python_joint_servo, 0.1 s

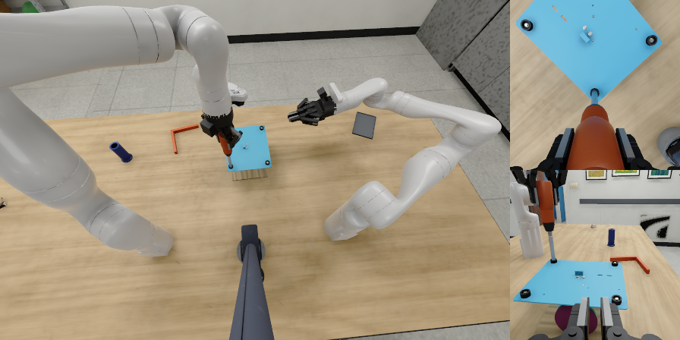R joints -61 90 -81 101 8 57 94, 449 -205 197, -14 97 -17, 99 14 0, 10. L joints 34 9 -18 101 3 69 -11, 296 54 285, 1 -2 -100, -67 -74 0, 37. Camera -96 -5 807, 47 -4 -88, -8 -100 0
right.servo_j([-1.072, 1.573, -1.418, 1.763, 0.147, 1.003, 1.633])
right.gripper.move(0.010)
left.servo_j([0.593, 0.160, -0.312, 1.769, 0.052, 1.196, -0.186])
left.gripper.move(0.037)

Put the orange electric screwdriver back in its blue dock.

left.servo_j([0.597, 0.158, -0.313, 1.759, 0.055, 1.208, -0.190])
left.gripper.move(0.000)
